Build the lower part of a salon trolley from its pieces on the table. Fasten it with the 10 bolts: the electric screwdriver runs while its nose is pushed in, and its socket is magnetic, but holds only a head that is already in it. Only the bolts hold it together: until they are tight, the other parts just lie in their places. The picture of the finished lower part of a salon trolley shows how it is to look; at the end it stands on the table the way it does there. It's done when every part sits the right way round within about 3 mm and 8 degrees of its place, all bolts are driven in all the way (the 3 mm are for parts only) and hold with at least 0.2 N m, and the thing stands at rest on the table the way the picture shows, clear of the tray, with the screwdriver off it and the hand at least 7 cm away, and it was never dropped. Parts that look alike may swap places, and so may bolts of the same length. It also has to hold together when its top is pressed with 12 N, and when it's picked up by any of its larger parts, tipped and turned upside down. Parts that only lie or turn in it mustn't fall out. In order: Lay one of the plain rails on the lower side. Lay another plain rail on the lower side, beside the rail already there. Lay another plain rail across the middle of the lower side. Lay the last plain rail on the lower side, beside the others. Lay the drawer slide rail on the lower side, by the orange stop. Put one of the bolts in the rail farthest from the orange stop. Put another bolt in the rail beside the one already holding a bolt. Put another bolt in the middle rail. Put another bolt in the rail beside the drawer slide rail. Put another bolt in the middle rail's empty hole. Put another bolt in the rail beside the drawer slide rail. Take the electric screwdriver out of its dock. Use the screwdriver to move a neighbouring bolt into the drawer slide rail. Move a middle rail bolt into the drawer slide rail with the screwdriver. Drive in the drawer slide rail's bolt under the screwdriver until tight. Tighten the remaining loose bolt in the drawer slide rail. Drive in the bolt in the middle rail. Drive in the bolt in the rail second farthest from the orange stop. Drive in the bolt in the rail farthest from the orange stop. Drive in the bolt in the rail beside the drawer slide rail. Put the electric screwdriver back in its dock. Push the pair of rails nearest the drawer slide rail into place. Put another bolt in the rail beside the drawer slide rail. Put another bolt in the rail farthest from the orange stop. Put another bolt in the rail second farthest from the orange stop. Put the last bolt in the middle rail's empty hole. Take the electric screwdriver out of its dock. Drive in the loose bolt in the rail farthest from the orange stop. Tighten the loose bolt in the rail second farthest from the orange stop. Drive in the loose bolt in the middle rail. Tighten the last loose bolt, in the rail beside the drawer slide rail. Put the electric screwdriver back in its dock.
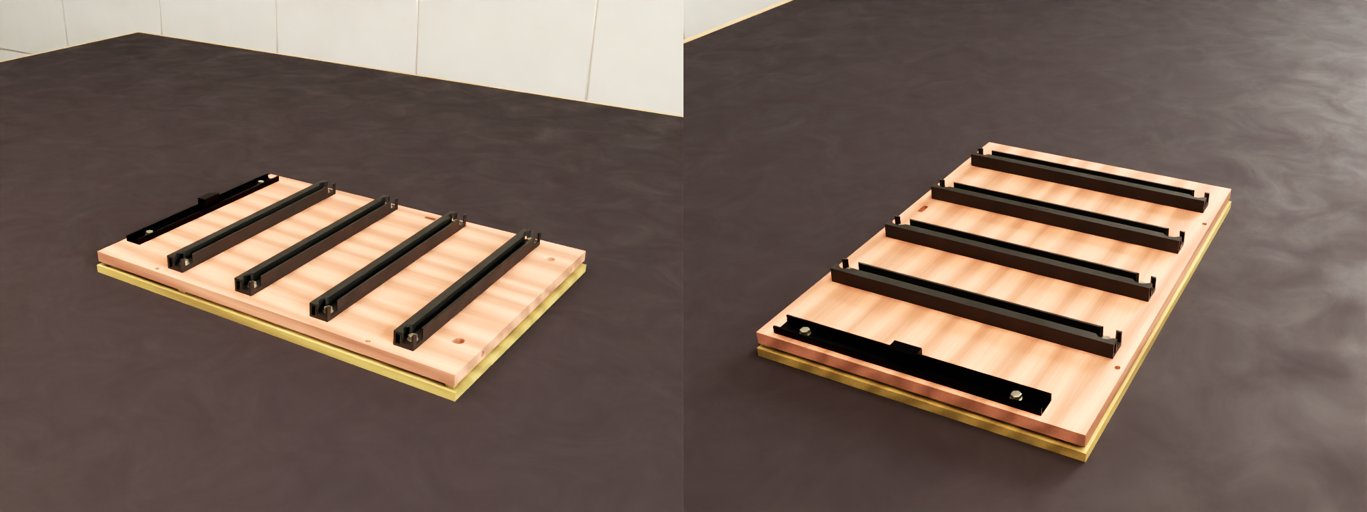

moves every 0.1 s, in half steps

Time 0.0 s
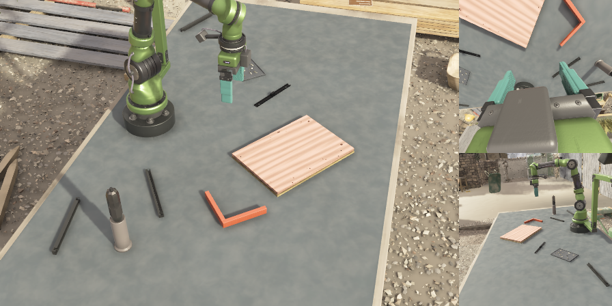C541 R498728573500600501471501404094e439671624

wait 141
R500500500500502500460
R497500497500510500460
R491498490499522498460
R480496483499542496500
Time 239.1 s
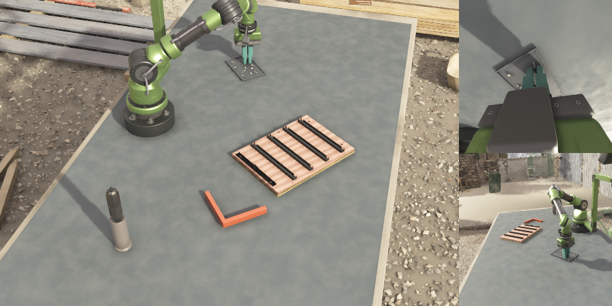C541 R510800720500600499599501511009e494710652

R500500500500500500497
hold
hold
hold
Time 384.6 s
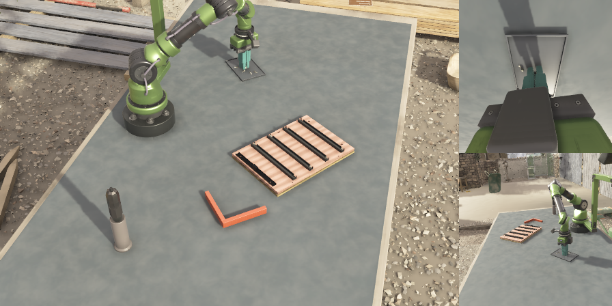C541 R508800712499600499581501558006e490702648

R507498508
R507502508500500500514
R506504505500500500506
hold
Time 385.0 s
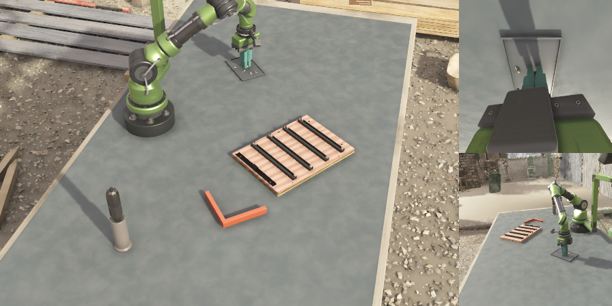C541 R509800713499600499581501559006e490703650

R500500500
hold
hold
hold
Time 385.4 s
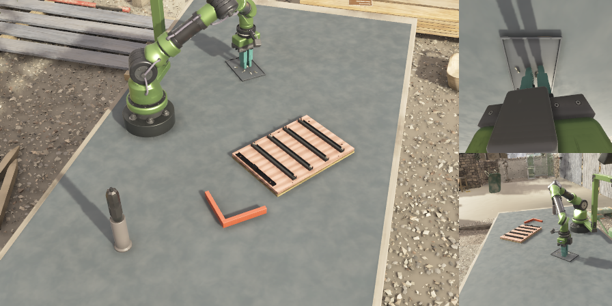C541 R509800713499600499581501559012e490703650

R500496500
R500490500
R497482505500500500503
R493478511
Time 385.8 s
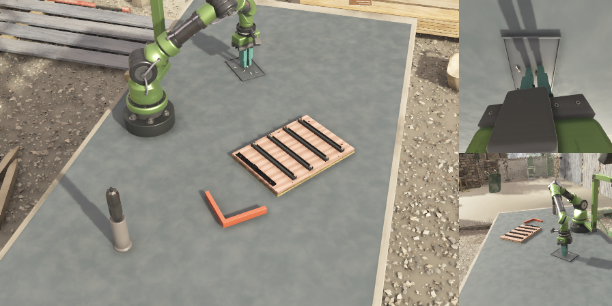C541 R509798714499600499581501559012e489702649

R491480513
R491486513
R494492508500500500503
R499498503500500500495
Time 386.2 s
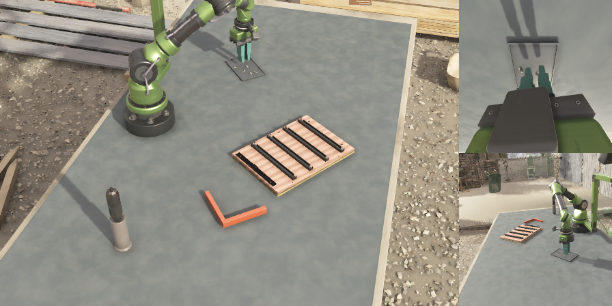C541 R507795716499600499581501559015e488701651

hold
hold
R500500500500500500505
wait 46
R501500497500502500500
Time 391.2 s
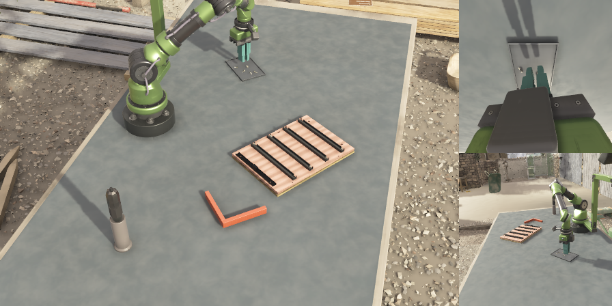C541 R507795716499600499581501559010e488701651

R505504494500504500500
R510506486500508500500
R516510476500512500500
R519510473500514500500
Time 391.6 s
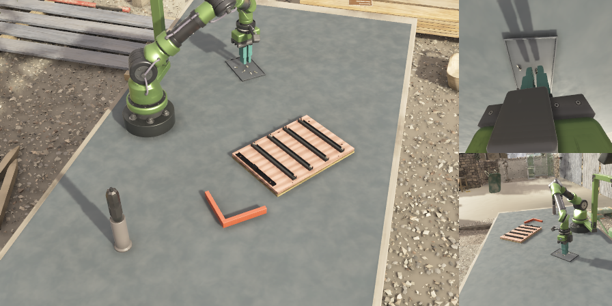C541 R508796714499600499583501555010e489701649

R517510474500514500500
R514512479500512500500
R508514485500508500500
R504514492
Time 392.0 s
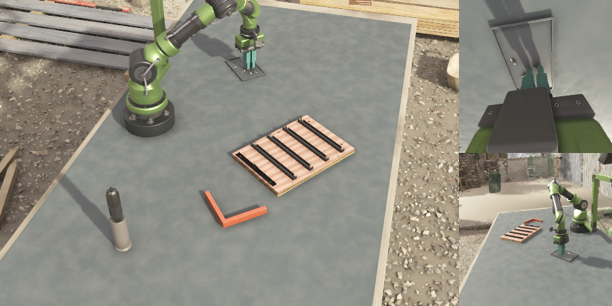C541 R512798709499600499588501547010e489701647

R501510497
R500506500
hold
hold
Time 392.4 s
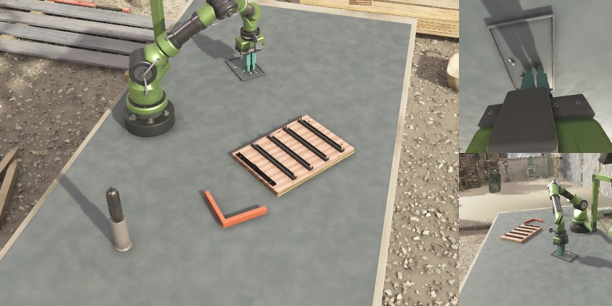C541 R512800709499600499589501546010e490702647

hold
hold
R500500500500500500497
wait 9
R500500500500500500504
hold
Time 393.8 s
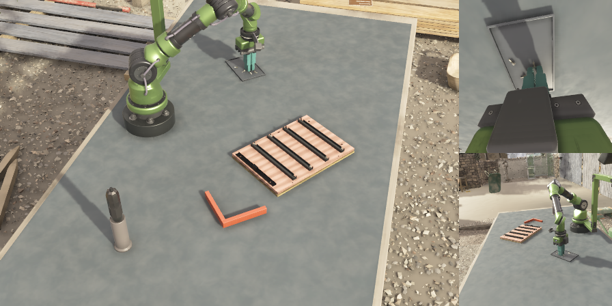C541 R512800709499600499589501546007e490702647

hold
hold
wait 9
R502500499
hold
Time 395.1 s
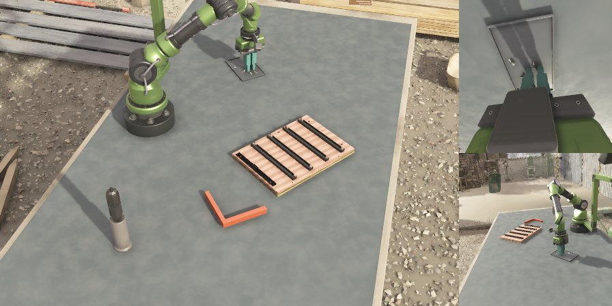C541 R512800709499600499589501546011e490702647

hold
hold
hold
R497500499
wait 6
R499500498500500500497
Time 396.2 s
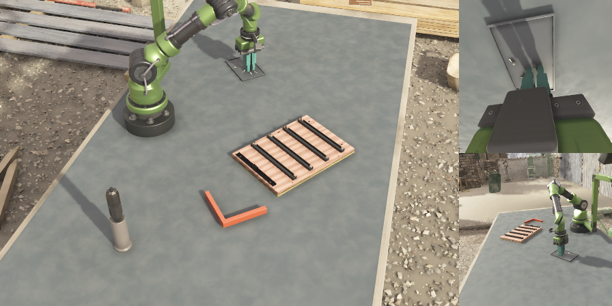C541 R512800708499600499589501546011e490702646

hold
R500500500500500500508
R500500500500500500508
R500500500500500500497
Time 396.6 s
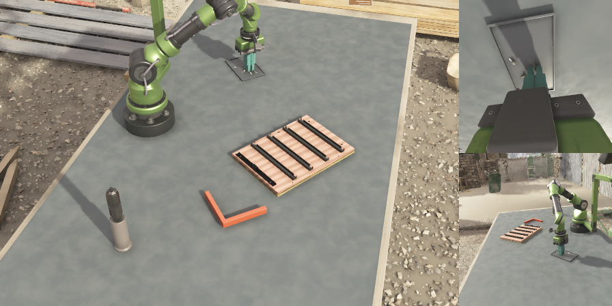C541 R512800708499600499589501546009e490702646

R500500500500500500497
hold
hold
hold
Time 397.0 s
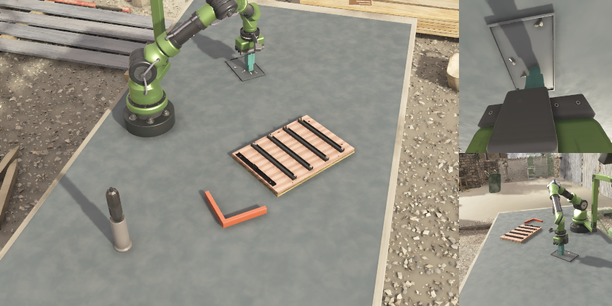C541 R512800708499600499589501546000e490702646

hold
R500500500500500500497
hold
hold
R500500500500500500508
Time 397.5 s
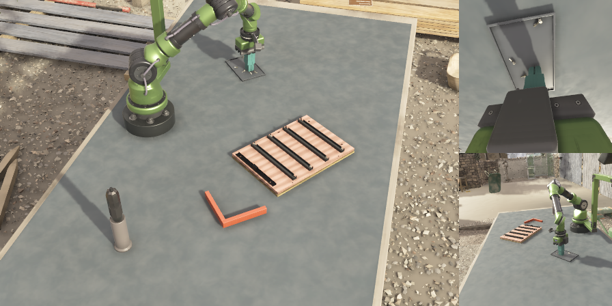C541 R512800708499600499589501546000e490702646

R500500500500500500490
hold
hold
hold
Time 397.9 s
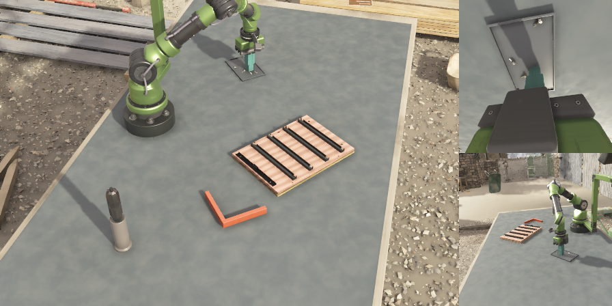C541 R512800708499600499589501546000e490702646

hold
hold
R500500500500500500514
R500500500500500500511
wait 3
